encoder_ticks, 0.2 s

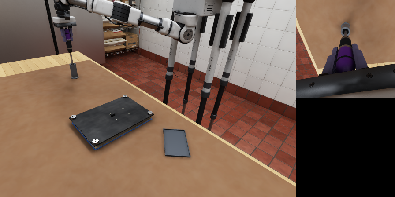R joints 20 105 95 48 75 97 16, 718 -467 249, 0 1 -100, 99 10 0, 30. Torso joints 609. Base. Camera 1101 641 529, -59 -61 -52, -74 67 6
2272,3248,3128,2599,2906,3153,2225,30,609,0,0,2048

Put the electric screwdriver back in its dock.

2258,3225,3136,2633,2916,3123,2210,0,609,0,0,2048
